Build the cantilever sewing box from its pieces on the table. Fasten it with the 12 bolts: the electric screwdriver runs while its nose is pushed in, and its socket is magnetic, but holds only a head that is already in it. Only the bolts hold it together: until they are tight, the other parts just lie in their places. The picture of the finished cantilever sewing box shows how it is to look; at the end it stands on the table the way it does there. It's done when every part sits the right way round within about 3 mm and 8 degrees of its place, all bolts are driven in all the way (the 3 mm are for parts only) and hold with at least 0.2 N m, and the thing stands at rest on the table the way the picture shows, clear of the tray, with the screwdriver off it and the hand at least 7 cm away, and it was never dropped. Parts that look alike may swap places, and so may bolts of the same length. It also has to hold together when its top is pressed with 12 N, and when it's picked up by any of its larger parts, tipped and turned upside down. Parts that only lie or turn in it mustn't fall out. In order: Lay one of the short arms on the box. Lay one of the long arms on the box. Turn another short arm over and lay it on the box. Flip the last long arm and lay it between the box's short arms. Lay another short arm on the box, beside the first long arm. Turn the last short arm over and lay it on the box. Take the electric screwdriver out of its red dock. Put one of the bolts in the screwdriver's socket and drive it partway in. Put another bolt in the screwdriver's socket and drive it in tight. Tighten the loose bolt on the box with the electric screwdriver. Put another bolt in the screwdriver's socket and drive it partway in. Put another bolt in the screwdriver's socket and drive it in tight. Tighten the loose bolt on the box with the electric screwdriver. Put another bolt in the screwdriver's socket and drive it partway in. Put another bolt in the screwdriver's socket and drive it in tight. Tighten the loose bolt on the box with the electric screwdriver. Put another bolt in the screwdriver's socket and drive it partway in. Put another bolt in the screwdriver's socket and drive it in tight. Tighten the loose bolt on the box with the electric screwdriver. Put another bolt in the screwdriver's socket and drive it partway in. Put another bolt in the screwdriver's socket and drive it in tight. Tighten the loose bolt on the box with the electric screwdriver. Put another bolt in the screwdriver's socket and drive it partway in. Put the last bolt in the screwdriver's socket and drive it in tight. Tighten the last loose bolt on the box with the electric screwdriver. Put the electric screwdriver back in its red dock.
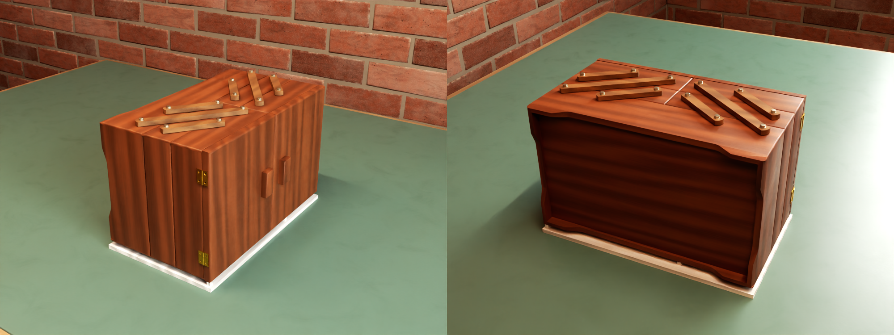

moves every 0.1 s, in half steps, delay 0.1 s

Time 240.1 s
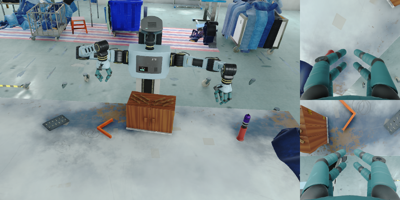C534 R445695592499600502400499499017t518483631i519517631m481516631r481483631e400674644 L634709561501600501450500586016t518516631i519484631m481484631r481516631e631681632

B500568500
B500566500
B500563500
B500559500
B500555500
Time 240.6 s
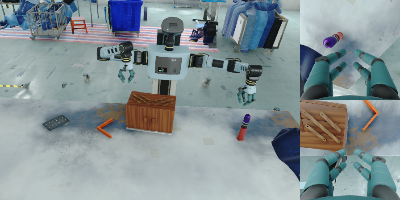C534 R480695591498600502400499499017t518483631i519517631m481516631r481483631e435674644 L669709560501600501450499586016t518516631i519484631m481484631r481516631e666681631

B500550500
B500545500
B500540500
B501535500
B501528500
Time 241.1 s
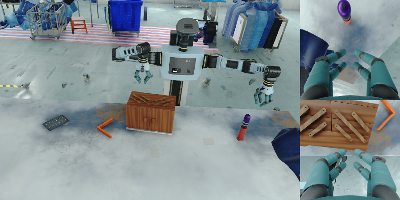C534 R504695591499600502400499499017t518483631i519517631m481516631r481483631e459674643 L693709560501600501450500586016t518516631i519484631m481484631r481516631e689681631

B500522500
B500515500
B500508500
hold
hold
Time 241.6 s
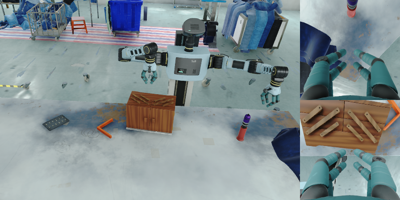C534 R511695591499600502400499499017t518483631i519517631m481516631r481483631e466674643 L700709560501600501449500586017t518516631i519484631m481484631r481516631e696680631

hold
hold
hold
hold
hold
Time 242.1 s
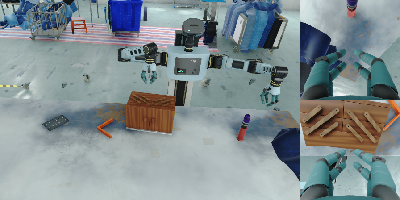C534 R510695591499600502400499498017t518483631i519517631m481516631r481483631e466674643 L699709560501600501450500586017t518516631i519484631m481484631r481516631e696681631

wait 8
L498498502500498500500t500502500i500498500m500498500r500502500
L486498495500488500500
L473500488500476500500t500505500i500495500m500495500r500506500
L455500480500462500500i500495500m500495500
L440500473500448500500t500505500i500495500m500495500r500505500
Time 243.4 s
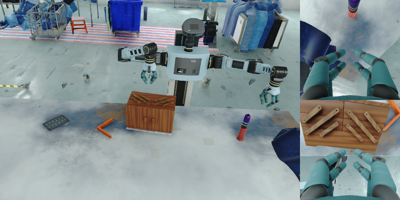C534 R510695591499600502400499499017t518483631i519517631m481516631r481483631e466674643 L697709558501600501442499582023t518520631i519481631m481481631r481520631e695680629

L423500464498432500500t500507500i500493500m500493500r500507500
L411502455498420500500t500505500m500495500r500505500
L405504452498416500500t500508500i500491500m500491500r500509500
L405504454500416500500t500504500i500495500m500495500r500505500
L415504459500424500500t500508500i500492500m500492500r500508500
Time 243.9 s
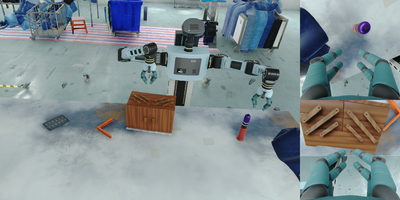C534 R510695591499600502400499499017t518483631i519517631m481516631r481483631e466674643 L679709550501600501409500542042t518529631i519471632m481471631r481529631e685679620

L427502464498434500500t500505500i500495500m500495500r500505500
L444500473498450500500t500506500i500494500m500494500r500506500
L461500483498464500500
L479500492
L492500497498490500500
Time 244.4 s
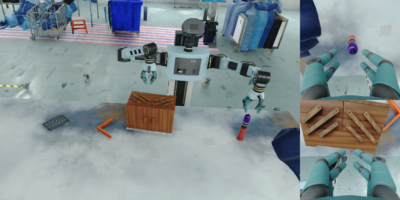C534 R510695591499600502400499499017t518483631i519517631m481516631r481483631e466674643 L666710543500600502400500503057t518537631i519464632m481464631r481536631e677678614

hold
L500498502
hold
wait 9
L500504502t500499500i500502500m500502500r500498500
L498518504t500495499i500508499m500508499r500492499
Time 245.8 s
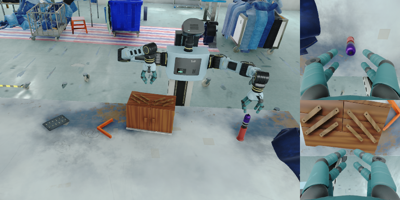C534 R510695591499600502400499499017t518483631i519517631m481516631r481483631e466674643 L665710542500600501400500500057t518537631i519464631m481464631r481537631e677678614

L496536504t500489498i500516497m500516497r500484497
L496552506t500481496i500527493m500527493r500473493
L498564506t500502501i500496501m500495501r500504501
L500570504500500502500i500488502m500488502r500512502
L502574502
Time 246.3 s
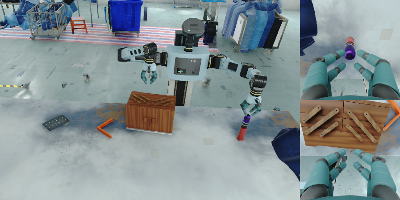C534 R510695591499600502400499499017t518483631i519517631m481516631r481483631e466674643 L664719543501600501400501500033t518527630i519478630m481478629r481522630e680684615

L502578504
L502578504
L502566504
L500550502
L500530502
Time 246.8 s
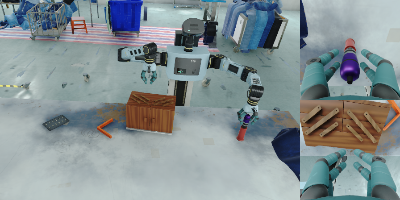C534 R510695591499600502400499499017t518483631i519517631m481516631r481483631e466674643 L665735543500600501400500500051t518534631i519467631m481467631r481534631e683690616

hold
hold
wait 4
L500500502
L500502502
L500504502
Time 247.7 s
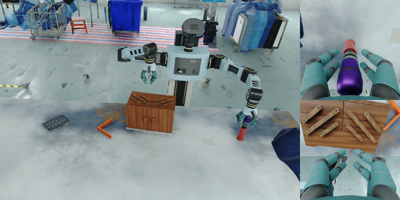C534 R510695591499600502400499499017t518483631i519517631m481516631r481483631e466674643 L665738543500600501400500500051t518534631i519467631m481467631r481534631e683691616

L500506502
L500508502
L500508502
L500508502
L502508502
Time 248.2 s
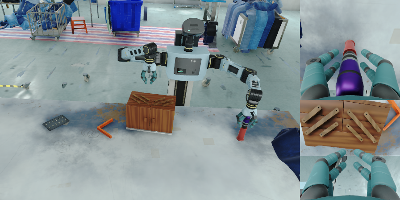C534 R510695591499600502400499499017t518483631i519517631m481516631r481483631e466674643 L665739543500600501400500500051t518534631i519467631m481467631r481534631e683692616

L500498502
hold
hold
hold
hold
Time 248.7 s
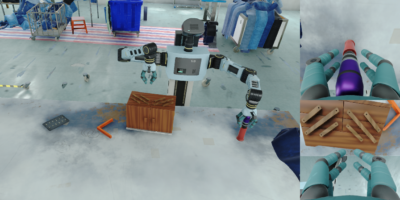C534 R510695591499600502400499498017t518483631i519517631m481516631r481483631e466674643 L665739543500600501400500500051t518534631i519467631m481467631r481534631e683691616

L502500502
hold
Lt500495500i500505500m500505500r500495500
hold
L500500502t500495500i500505500r500495500
Lt500494500i500505500m500505500r500495500
Lt500494500i500505500m500505500r500495500
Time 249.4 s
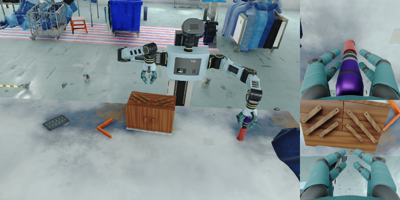C534 R510695591499600502400499499017t518483631i519517631m481516631r481483631e466674643 L665739543500600501400500500041t518529631i519471631m481471631r481529631e683691616

Lt500494500i500505500r500495500
Lt500494500i500505500m500505500r500495500
Lt500494500i500505500m500505500r500495500
Lt500494500i500505500r500495500
Lt500494500i500505500m500504500r500495500
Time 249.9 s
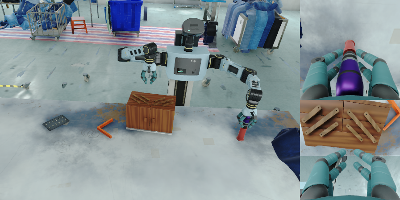C534 R510695591499600502400499499017t518483631i519517631m481516631r481483631e466674643 L665739543500600501400500500025t518519631i519478631m481478631r481522631e683691616

Lt500494500i500505500m500504500r500495500
Lt500499499i500505500m500504500r500495500
Li500505500m500504500r500495500
Li500500499m500504500r500495500
Lm500504500r500495500
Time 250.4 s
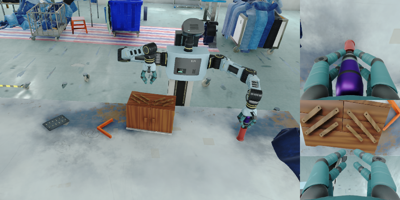C534 R510695591499600502400499499017t518483631i519517631m481516631r481483631e466674643 L665739543500600501400500500017t518516631i519483632m481483631r481515631e683691616

Li500499500m500505500r500500499
Lt500491497i500516495m500513495r500486494
Lt500480491i500532484m500528485r500471484
Lt500473484i500541472m500538473r500460472
Lt500474485i500539473r500463473
Li500539472m500535475
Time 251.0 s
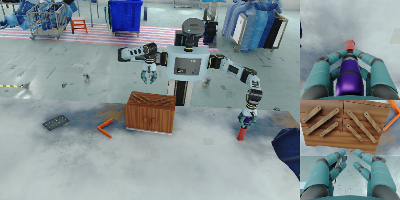C534 R510695591499600502400499499017t518483631i519517631m481516631r481483631e466674643 L665739543500600501400500500011t519513629i519486630m481489630r481509630e683692616

Lt499475486m500534476r500465475
hold
L500480502i500539473
L498458502
L498434504
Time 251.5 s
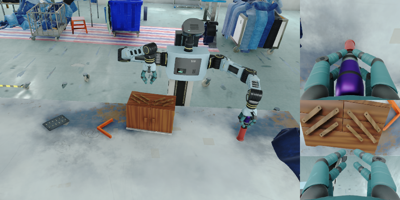C534 R510695590499600502400499499017t518483631i519517631m481516631r481483631e466674643 L665737543500600501400500500010t519513629i519486630m481490629r481509630e683691616

L498416506
L500406506
L502404504
L502406504
L502406504
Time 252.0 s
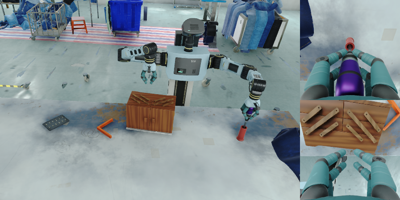C534 R510695591499600502400499499017t518483631i519517631m481516631r481483631e466674643 L665719543499600501400499500010t519513629i519486630m481490629r481509630e680683615

L500418504
L500432504
L498456502
Lr501466475
hold
